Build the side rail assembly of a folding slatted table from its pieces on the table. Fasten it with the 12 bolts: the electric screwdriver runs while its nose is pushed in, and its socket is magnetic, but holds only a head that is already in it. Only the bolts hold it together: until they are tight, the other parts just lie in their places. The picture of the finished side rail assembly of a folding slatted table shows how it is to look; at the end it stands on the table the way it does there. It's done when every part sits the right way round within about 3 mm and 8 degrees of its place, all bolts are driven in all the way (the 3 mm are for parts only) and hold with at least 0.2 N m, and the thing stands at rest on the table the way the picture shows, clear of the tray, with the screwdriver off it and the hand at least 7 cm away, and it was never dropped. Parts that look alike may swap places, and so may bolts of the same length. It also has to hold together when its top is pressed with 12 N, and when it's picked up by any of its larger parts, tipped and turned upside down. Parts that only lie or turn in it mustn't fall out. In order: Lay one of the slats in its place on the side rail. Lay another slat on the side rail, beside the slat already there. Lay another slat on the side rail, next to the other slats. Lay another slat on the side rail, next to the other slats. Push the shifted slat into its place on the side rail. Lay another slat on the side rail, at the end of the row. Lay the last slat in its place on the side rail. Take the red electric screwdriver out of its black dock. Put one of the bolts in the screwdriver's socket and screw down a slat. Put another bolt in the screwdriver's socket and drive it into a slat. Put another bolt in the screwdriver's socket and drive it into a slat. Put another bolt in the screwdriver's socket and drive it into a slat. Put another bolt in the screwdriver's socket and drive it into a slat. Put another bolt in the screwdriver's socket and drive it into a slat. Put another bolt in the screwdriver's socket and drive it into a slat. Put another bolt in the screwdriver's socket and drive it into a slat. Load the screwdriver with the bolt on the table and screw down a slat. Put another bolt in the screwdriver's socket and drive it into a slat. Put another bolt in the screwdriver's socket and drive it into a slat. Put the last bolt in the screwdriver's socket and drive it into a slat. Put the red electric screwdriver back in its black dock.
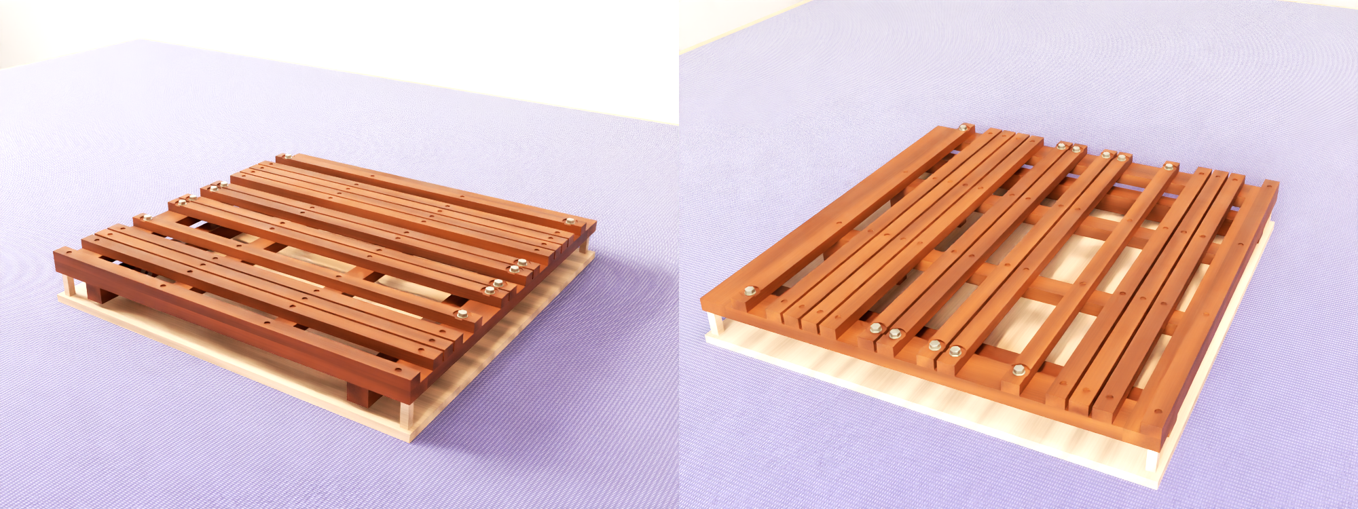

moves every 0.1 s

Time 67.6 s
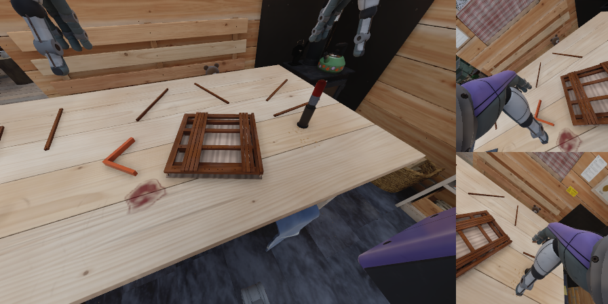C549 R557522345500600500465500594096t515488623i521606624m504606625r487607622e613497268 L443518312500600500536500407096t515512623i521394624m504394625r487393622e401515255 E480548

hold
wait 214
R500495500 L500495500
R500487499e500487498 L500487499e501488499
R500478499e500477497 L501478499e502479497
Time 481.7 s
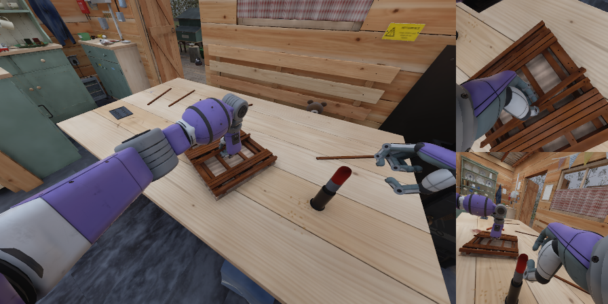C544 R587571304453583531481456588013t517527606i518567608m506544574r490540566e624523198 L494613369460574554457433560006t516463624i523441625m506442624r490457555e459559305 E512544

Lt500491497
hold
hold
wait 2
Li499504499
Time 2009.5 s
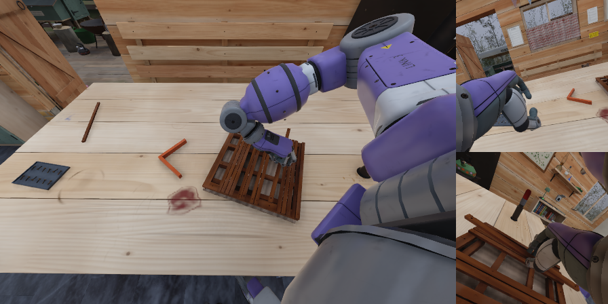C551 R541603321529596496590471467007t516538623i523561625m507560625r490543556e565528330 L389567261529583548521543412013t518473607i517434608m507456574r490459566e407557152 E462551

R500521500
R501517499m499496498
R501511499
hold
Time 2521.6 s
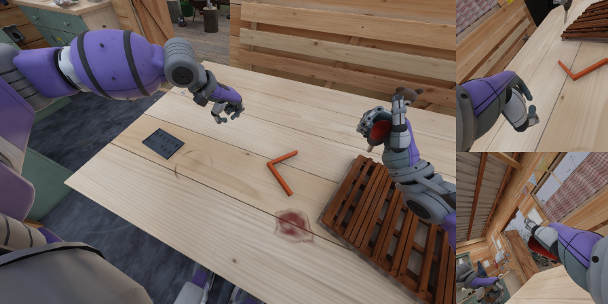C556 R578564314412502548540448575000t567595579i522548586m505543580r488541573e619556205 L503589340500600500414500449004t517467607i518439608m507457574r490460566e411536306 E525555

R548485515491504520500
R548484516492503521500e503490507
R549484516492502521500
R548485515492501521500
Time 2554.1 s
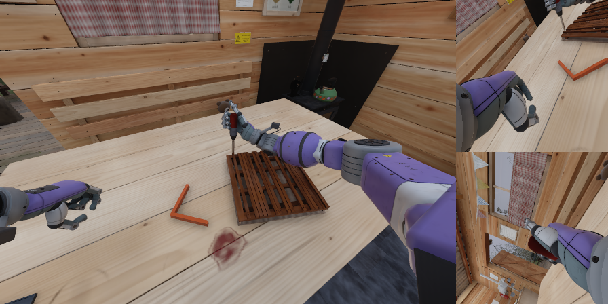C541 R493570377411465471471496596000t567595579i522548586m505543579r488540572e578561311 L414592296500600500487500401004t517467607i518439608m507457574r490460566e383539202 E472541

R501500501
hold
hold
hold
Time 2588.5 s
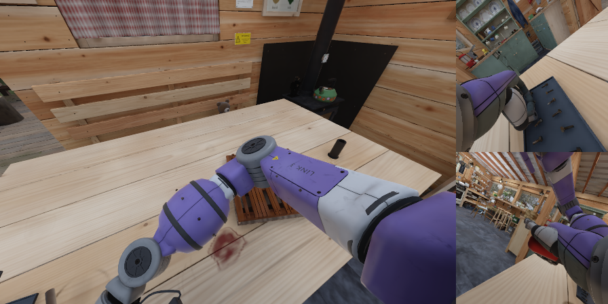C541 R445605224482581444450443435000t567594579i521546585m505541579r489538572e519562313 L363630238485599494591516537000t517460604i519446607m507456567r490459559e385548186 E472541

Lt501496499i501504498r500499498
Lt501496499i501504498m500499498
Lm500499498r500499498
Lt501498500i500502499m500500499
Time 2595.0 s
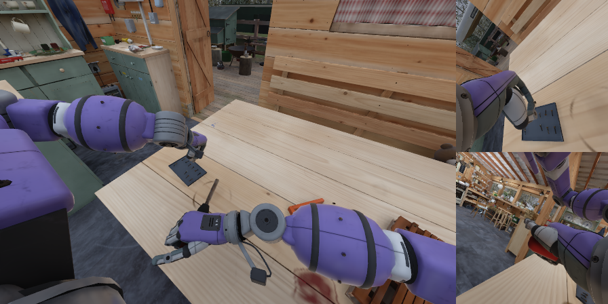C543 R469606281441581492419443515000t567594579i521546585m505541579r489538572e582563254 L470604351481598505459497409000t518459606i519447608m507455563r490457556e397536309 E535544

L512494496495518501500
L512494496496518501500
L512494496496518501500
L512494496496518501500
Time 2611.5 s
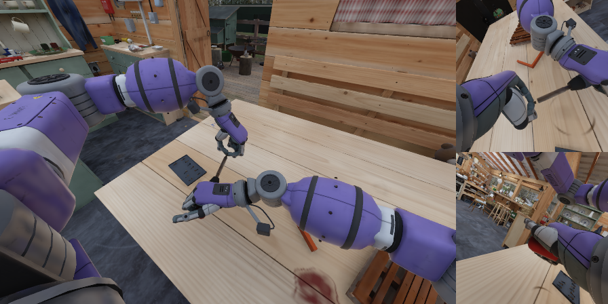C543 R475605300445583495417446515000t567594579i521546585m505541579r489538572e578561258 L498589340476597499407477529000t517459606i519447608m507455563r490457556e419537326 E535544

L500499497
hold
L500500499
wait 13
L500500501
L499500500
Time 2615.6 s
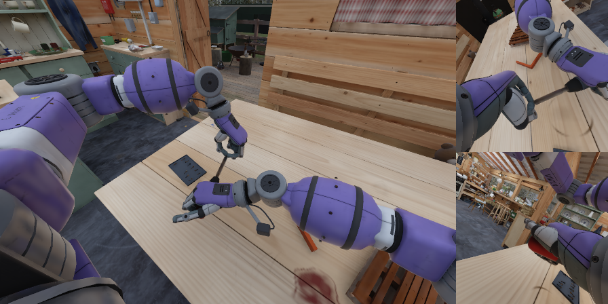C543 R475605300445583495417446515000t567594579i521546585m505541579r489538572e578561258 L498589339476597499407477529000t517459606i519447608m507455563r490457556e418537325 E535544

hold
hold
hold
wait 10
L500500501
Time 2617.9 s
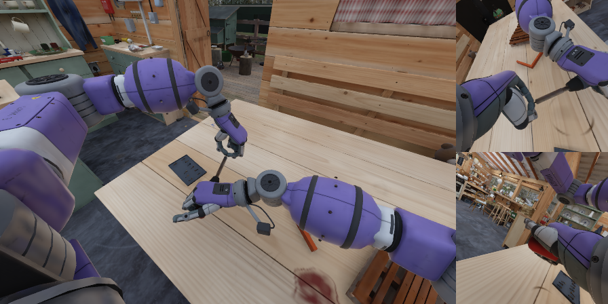C543 R475605300445583495417446515000t567594579i521546585m505541579r489538572e578561258 L498589340476597499407477529000t518460606i519447608m507455563r490457556e419537326 E535544

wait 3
Lt500497498i500502499
Lt500501500i500501500
Li500499500
Lt500502500i500498500
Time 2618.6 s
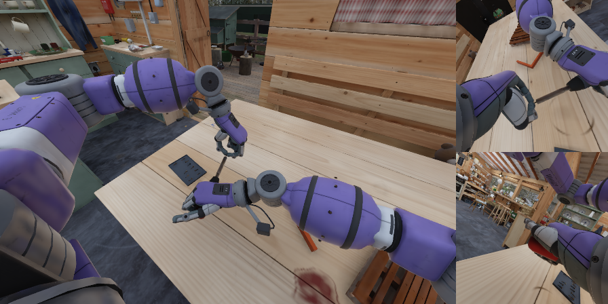C543 R475605300445583495417446515000t567594579i521546585m505541579r489538572e578561258 L498589340476597499407477529000t518460606i519446608m507455563r490457556e419537326 E535544

Lt500503500i500497500
Lt500503500i499496500m500500502r500501501
Lm500501506r500502505
Lr500503507
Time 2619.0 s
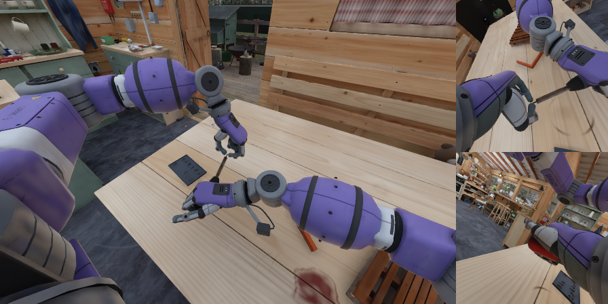C543 R475605300445583495417446515000t567594579i521546585m505541579r489538572e578561258 L498589340476597499407477529000t518463606i518442608m507456567r490458559e419537326 E535544

Lt500504500i500496500r500502507
Lm500500502r500501505
Lm500500502
Lm500500505
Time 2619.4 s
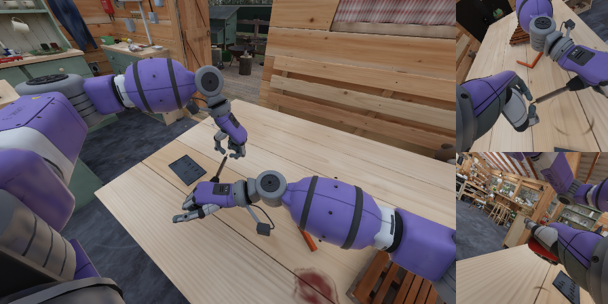C543 R475605300445583495417446515000t567594579i521546585m505541579r489538572e578561258 L498589340476597499407477529004t518467606i518439608m507456570r490460565e419537326 E535544

Lr500500501
hold
hold
hold
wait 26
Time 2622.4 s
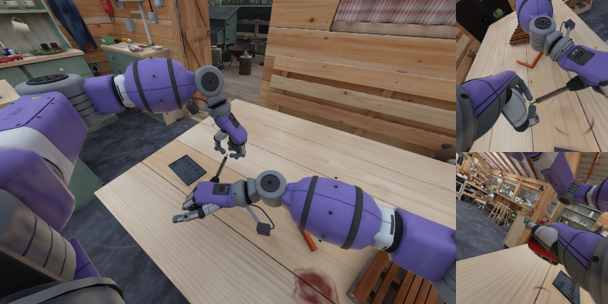C543 R475605300445583495417446515000t567594579i521546585m505541579r489538572e578561258 L498589340476597499407477529004t518467606i518439608m507456574r490460566e419537326 E535544

hold
hold
hold
hold
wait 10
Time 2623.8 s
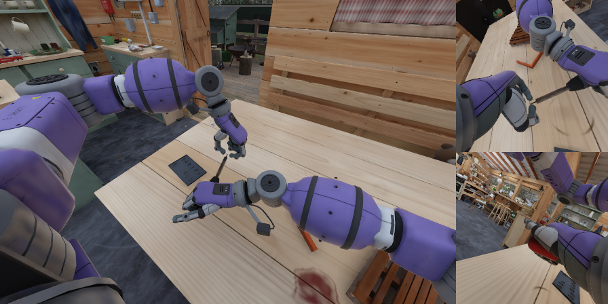C543 R475605300445583495417446515000t567594579i521546585m505541579r489538572e578561258 L498589340476597499407477529004t518467606i518439608m507456574r490460566e419537326 E535544

hold
hold
hold
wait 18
L501500501
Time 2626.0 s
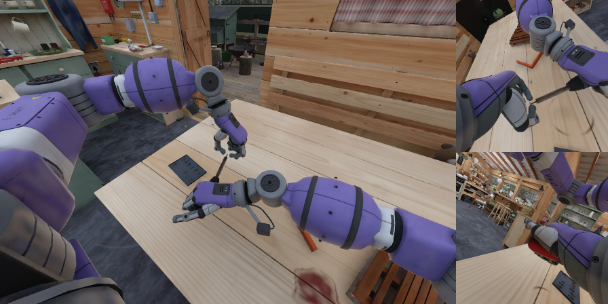C543 R475605300445583495417446515000t567594579i521546585m505541579r489538572e578561258 L498589340476597499407477529004t518467606i518439608m507456574r490460566e419537326 E535544

R498500494 L503499506
R496501487 L506497513
R505499483501504501500 L515499513502493497500
R520496482501508503500 L524503509504485493500
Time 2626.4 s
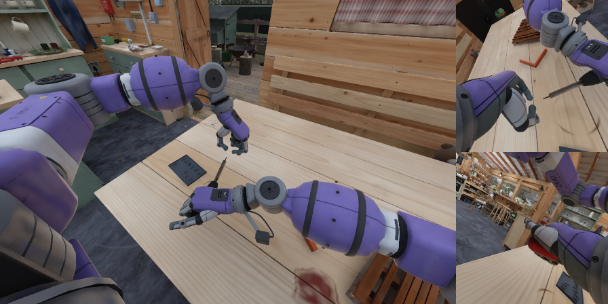C543 R475605296444583496418445517000t567594579i521546585m505541579r489538572e581560256 L501589344477597498406478526004t518467606i518438608m507456574r490460566e422538327 E535544

R537491485501513505500 L531508501505477489500i500501500
R548487490501517506500 L534510494505473487500
R554485494500518508500 L531509491504475488500
R556486494500518509500 L525507491502480489500
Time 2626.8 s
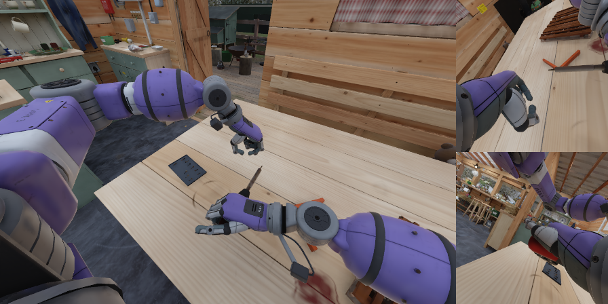C543 R493600292438577511429438534000t567594579i521546585m505541579r489538571e597561236 L515592343493600500401493491004t518467606i518439608m507456574r490460566e422540327 E535544

R554487492499517510500 L515504495501488493500e500501500
R554486492499517511500
R555485492499517511500
R554485492499516512500
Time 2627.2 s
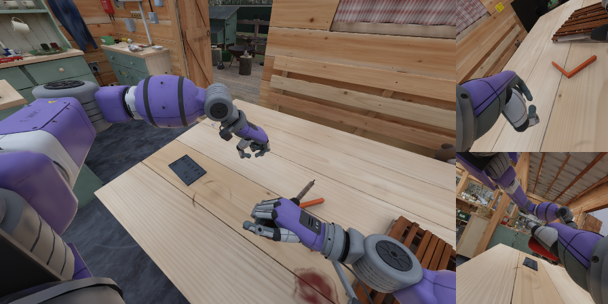C543 R516593289431567527451429550000t567594579i521546585m505541579r489538571e604566206 L519593342499600500402499480004t518467606i518439608m507456574r490460566e422541327 E535544

R553485493498515513500
R554486494498515514500
R555487495498514515500
R554488495498513515500
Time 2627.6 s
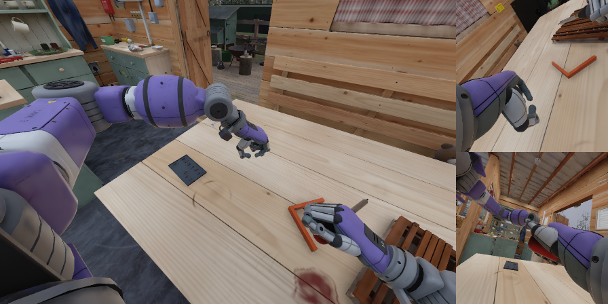C543 R539587286426554541478424560000t567594579i521546585m505541579r489538571e602567185 L519593342499600500402499480004t518467606i518439608m507456574r490460566e422541327 E535544

R555487495497513516500
R556487494497512517500
R556486494497511518500
R554486494497511518500
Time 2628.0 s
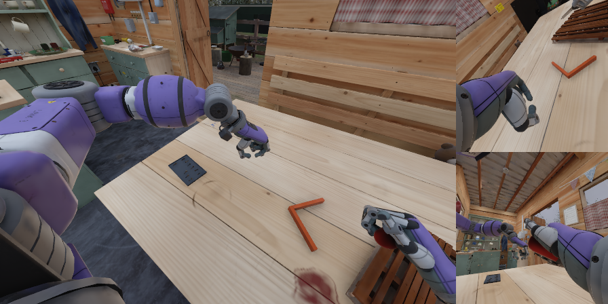C543 R560581284424540551504424565000t567594579i521546585m505541579r489538571e601563174 L519593342499600500402499480004t518467606i518439608m507456574r490460566e422541327 E535544

R553485495497510518500
R553485496497509519500
R554485496497508520500
R553486495497507519500
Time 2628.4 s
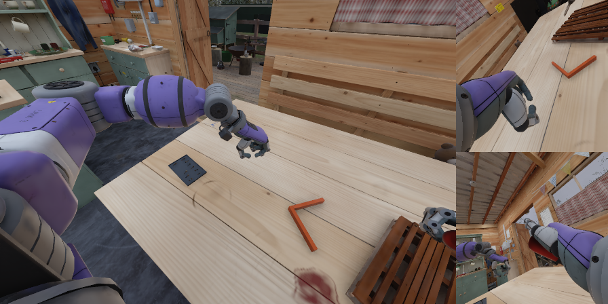C543 R585574282423519561536434566000t567594579i521546585m505541579r489538571e601559170 L519593342499600500402499480004t518467606i518439608m507456574r490460566e422541327 E535544

R554486494497506520500
R554486494497505521500
R555485495497504521500
R555484497497503521500
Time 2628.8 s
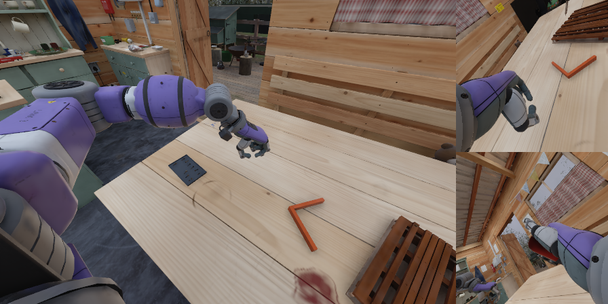C543 R608567279425499566558451565000t567594579i521546585m505541579r489538571e602557170 L519593342499600500402499480004t518467606i518439608m507456574r490460566e422541327 E535544

R553484497497502520500
R554485497497501521500
R554486496497500521500
R554486496498499521500
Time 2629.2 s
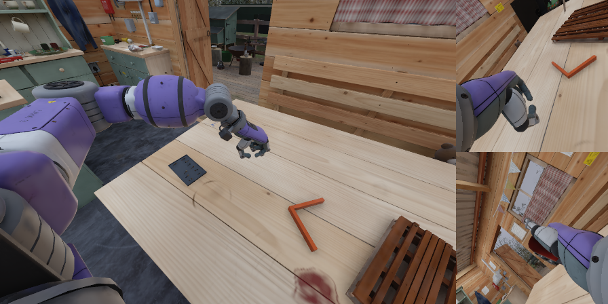C543 R631560277429479568571473566000t567594579i521546584m505541579r489538571e604557175 L519593342499600500402499480004t518467606i518439608m507456574r490460566e422541327 E535544

R549494496498499519500
R542504497498499516500
R526516499499499510500
R511523501499499504500
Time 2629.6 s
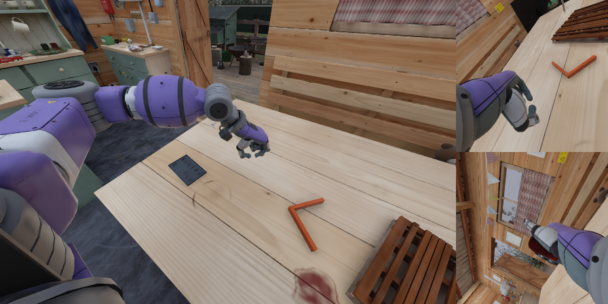C543 R648560276434465567573490567000t567594579i521546584m505541579r489538571e605561186 L519593342499600500402499480004t518467606i518439608m507456574r490460566e422541327 E535544

R501524502499500501500
R499519501
R499512500
R499506500
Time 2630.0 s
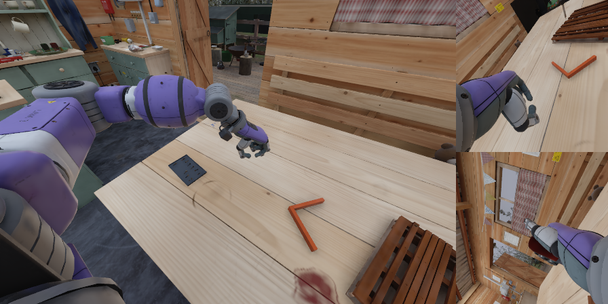C543 R648569276435464567573492567000t567594579i521546584m505541579r489538571e604565190 L519593342499600500402499480004t518467606i518439608m507456574r490460566e422541327 E535544

hold
hold
R500499500
hold
hold
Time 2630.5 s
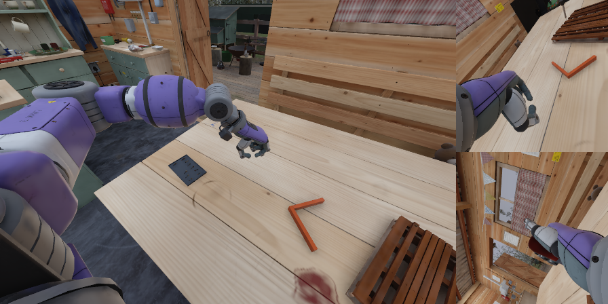C543 R648569276435464567573492567000t567594579i521546584m505541579r489538571e604565190 L519593342499600500402499480004t518467606i518439608m507456574r490460566e422541327 E535544

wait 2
E489499
E466498
E433495
E400492
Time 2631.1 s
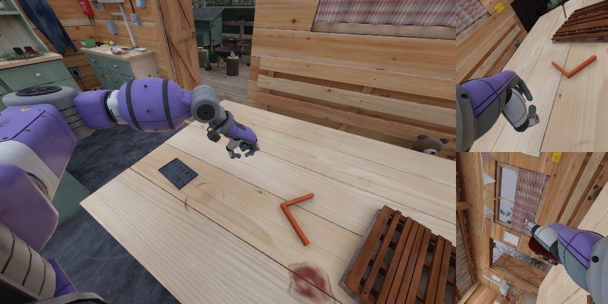C543 R650566291429464561567492574000t567594579i521546584m505541579r489538571e614562202 L515590345499600500404499472004t518467606i518439608m507456574r490460566e420537321 E529543

E372489
E354488
E346487
E349488
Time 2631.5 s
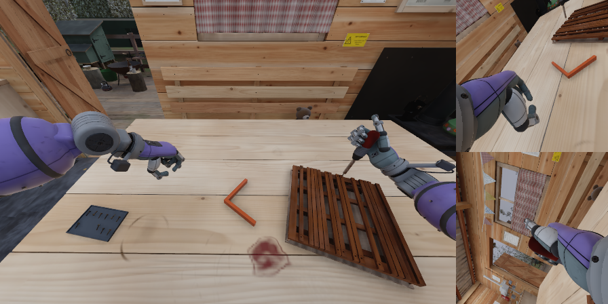C541 R597569346408464517521492597000t567594579i521546584m505541579r489538571e610565251 L453593326499600500431499428004t518467606i518439608m507456574r490460566e383540258 E496541

E363489
E387491
E420493
hold
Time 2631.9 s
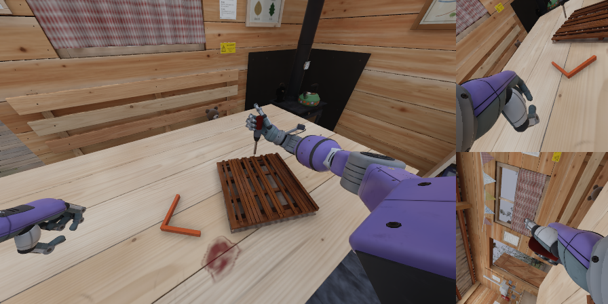C538 R518569384413464465465492593000t567594579i521546584m505541579r489538571e581565310 L408593289499600499481499402004t518467606i518439608m507456574r490460566e385541193 E466538

hold
R500499500500500499500
hold
hold
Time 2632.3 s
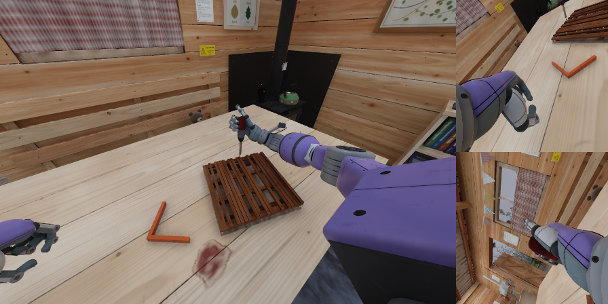C538 R503566383417465456456492589000t567594579i521546584m505541579r489538571e573562317 L403590277499600499491499400004t518467606i518439608m507456574r490460566e390538180 E462538

hold
hold
hold
hold
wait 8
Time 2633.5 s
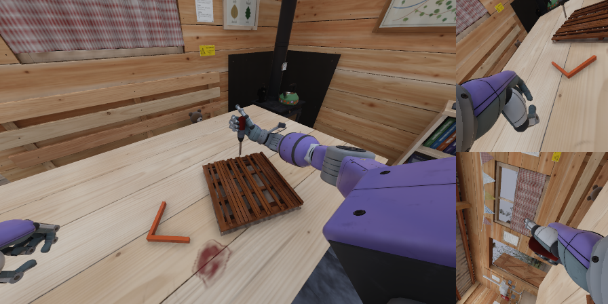C538 R502566383417465456456492589000t567594579i521546584m505541579r489538571e572562317 L403590277499600499491499400004t518467606i518439608m507456574r490460566e390538180 E462538

hold
hold
hold
hold
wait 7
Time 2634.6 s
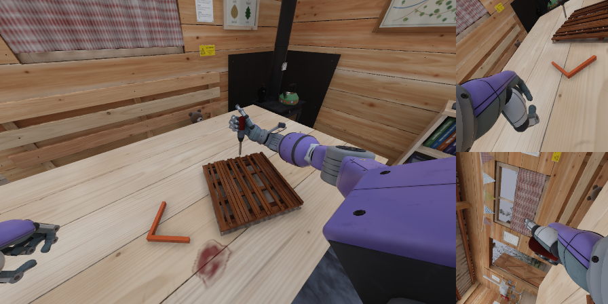C538 R502566383417465456456492589000t567594579i521546584m505541579r489538571e572562317 L403590277499600499491499400004t518467606i518439608m507456574r490460566e390538180 E462538

hold
hold
hold
hold
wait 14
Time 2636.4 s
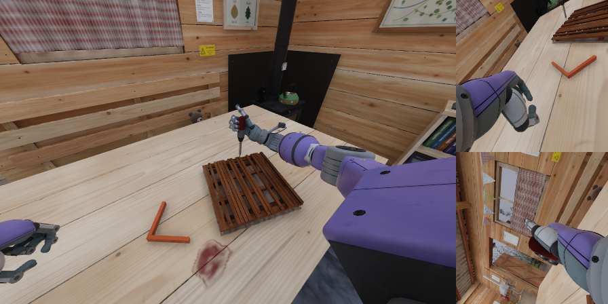C538 R502566383417465456456492589000t567594579i521546584m505541579r489538571e572562317 L403590277499600499491499400004t518467606i518439608m507456574r490460566e390538180 E462538

hold
hold
hold
hold
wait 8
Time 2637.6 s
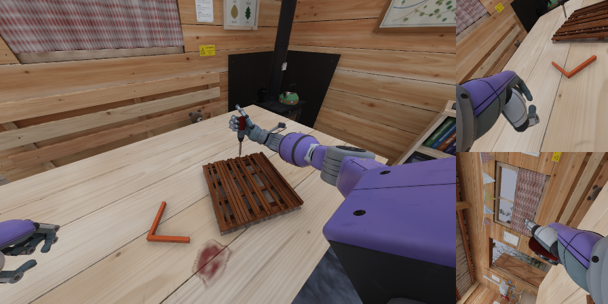C538 R502566383417465456456492589000t567594579i521546584m505541579r489538571e572562317 L403590277499600499491499400004t518467606i518439608m507456574r490460566e390538180 E462538

hold
hold
hold
hold
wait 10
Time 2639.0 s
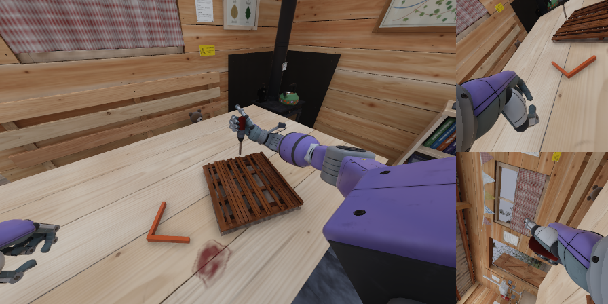C538 R502566383417465456456492589000t567594579i521546584m505541579r489538571e572562317 L403590277499600499491499400004t518467606i518439608m507456574r490460566e390538180 E462538

hold
hold
hold
hold
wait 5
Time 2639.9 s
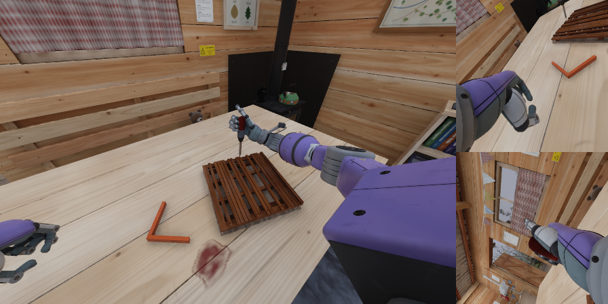C538 R502566383417465456456492589000t567594579i521546584m505541579r489538571e572562317 L403590277499600499491499400004t518467606i518439608m507456574r490460566e390538180 E462538

hold
hold
hold
hold
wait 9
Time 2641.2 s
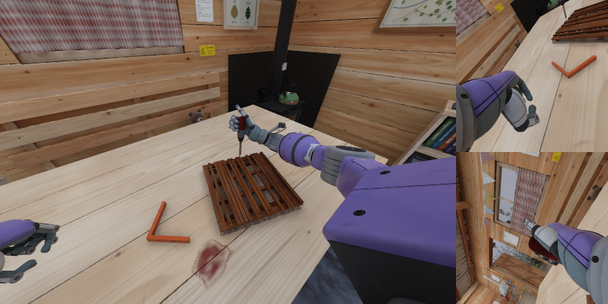C538 R502566383417465456456492589000t567594579i521546584m505541579r489538571e572562317 L403590277499600499491499400004t518467606i518439608m507456574r490460566e390538180 E462538

hold
hold
hold
hold
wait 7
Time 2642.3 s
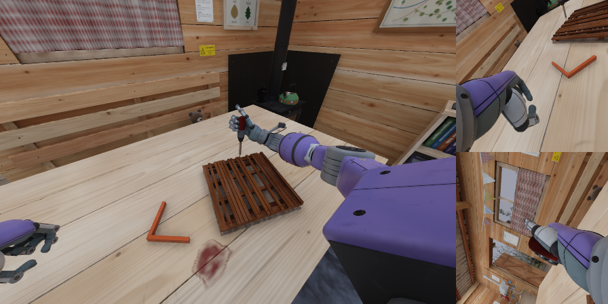C538 R502566383417465456456492589000t567594579i521546584m505541579r489538571e572562317 L403590277499600499491499400004t518467606i518439608m507456574r490460566e390538180 E462538

hold
hold
hold
hold
hold
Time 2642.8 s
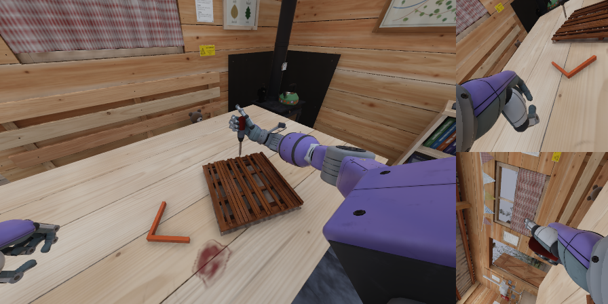C538 R502566383417465456456492589000t567594579i521546584m505541579r489538571e572562317 L403590277499600499491499400004t518467606i518439608m507456574r490460566e390538180 E462538

hold
hold
hold
hold
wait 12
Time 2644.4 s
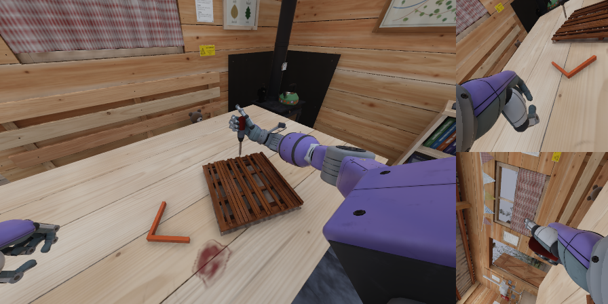C538 R502566383417465456456492589000t567594579i521546584m505541579r489538571e572562317 L403590277499600499491499400004t518467606i518439608m507456574r490460566e390538180 E462538

hold
hold
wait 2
R500502499
R500505499
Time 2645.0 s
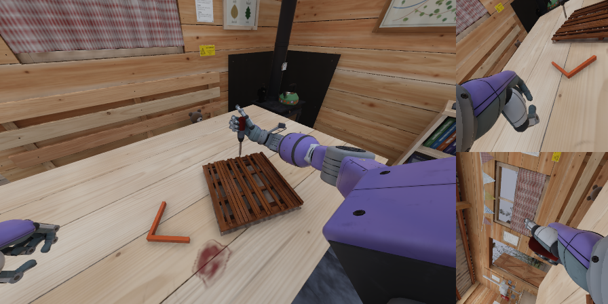C538 R502567383417465456456492589000t567594579i521546584m505541579r489538571e572562317 L403590277499600499491499400004t518467606i518439608m507456574r490460566e390538180 E462538

R500505499
hold
R499500500
hold
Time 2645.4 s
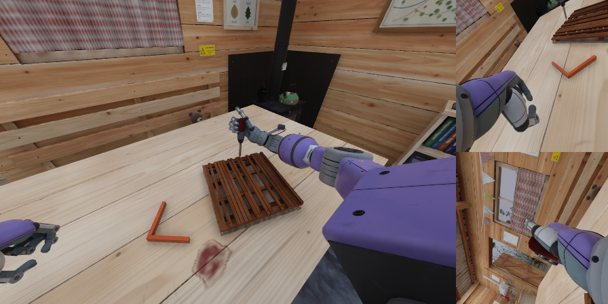C538 R502568383417465456456492589000t567594579i521546584m505541579r489538571e572563317 L403590277499600499491499400004t518467606i518439608m507456574r490460566e390538180 E462538

hold
hold
hold
hold
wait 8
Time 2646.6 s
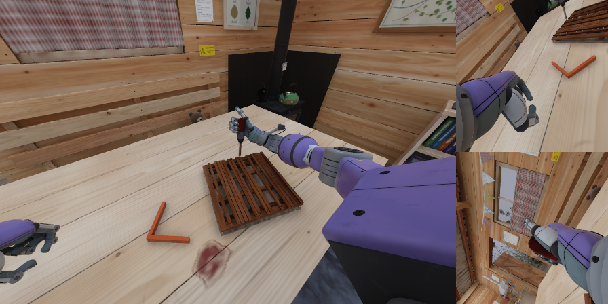C538 R502568383417465456456492589000t567594579i521546584m505541579r489538571e572563317 L403590277499600499491499400004t518467606i518439608m507456574r490460566e390538180 E462538

hold
hold
hold
hold
hold
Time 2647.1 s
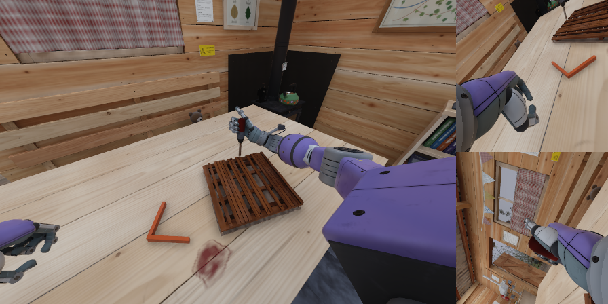C538 R502568383417465456456492589000t567594579i521546584m505541579r489538571e572563317 L403590277499600499491499400004t518467606i518439608m507456574r490460566e390538180 E462538

hold
hold
hold
hold
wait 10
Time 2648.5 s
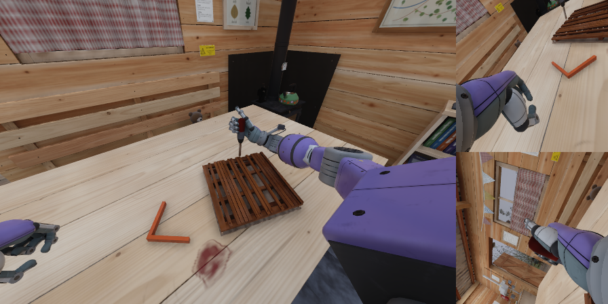C538 R502568383417465456456492589000t567594579i521546584m505541579r489538571e572563317 L403590277499600499491499400004t518467606i518439608m507456574r490460566e390538180 E462538

hold
hold
hold
hold
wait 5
